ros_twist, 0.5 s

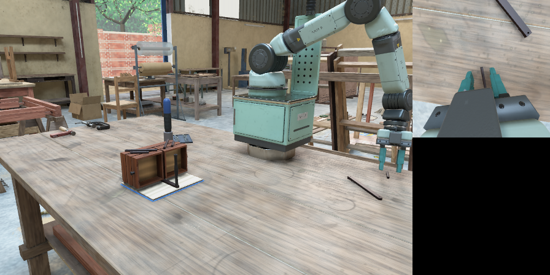R -52 426 33, 27 9 -96, 33 -95 0, 39. Camera 1030 668 389, -68 -69 -26, -71 70 -1

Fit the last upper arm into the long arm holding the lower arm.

twist: {linear: {x: -0.015, y: 0.011, z: 0.001}, angular: {x: -0.15, y: 0.44, z: 0.00}}
gripper: {position: 0.024}
